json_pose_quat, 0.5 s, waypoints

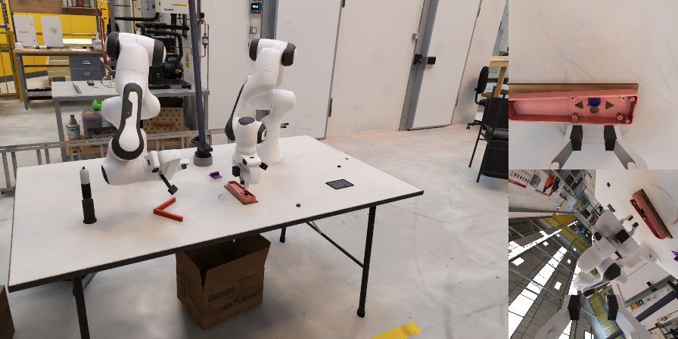R 505 -269 215, 0 100 0, -71 0 -71, 28. L 447 17 67, 0 1 -100, 100 0 0, 24. Camera 1811 -701 746, -81 45 -37, 47 88 5
{"right": {"position": [0.505, -0.269, 0.215], "rotation": [0.655, -0.652, 0.271, 0.270], "gripper": 0.028}, "left": {"position": [0.447, 0.017, 0.067], "rotation": [0.006, -0.707, -0.707, -0.003], "gripper": 0.024}}

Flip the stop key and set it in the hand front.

{"left": {"position": [0.458, 0.094, 0.085], "rotation": [0.006, -0.706, -0.708, -0.003], "gripper": 0.027}}
